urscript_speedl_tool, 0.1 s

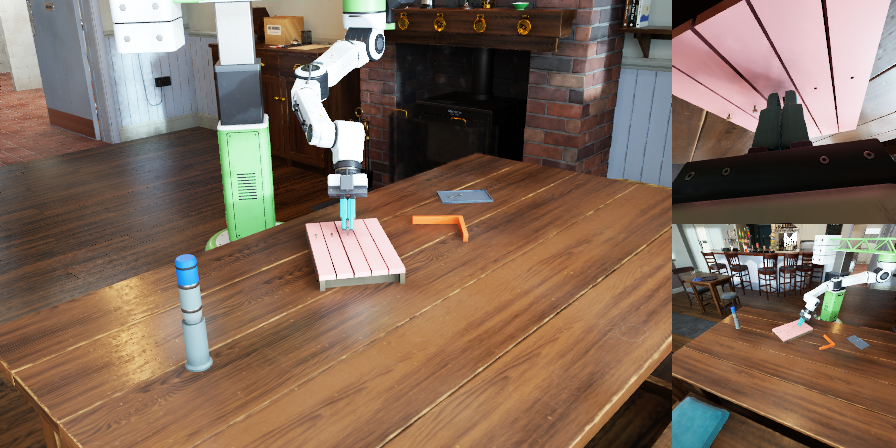R 11 567 1446, -3 86 -51, 100 -1 -7, 6. Base. Camera 625, -1 36 93, 100 3 0

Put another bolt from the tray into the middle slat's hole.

speedl(in_tool([0.000, 0.000, 0.000, 0.00, 0.00, 0.00]), a=5)
rq_move(255)
set_base([0.000, 0.000, 0.00])
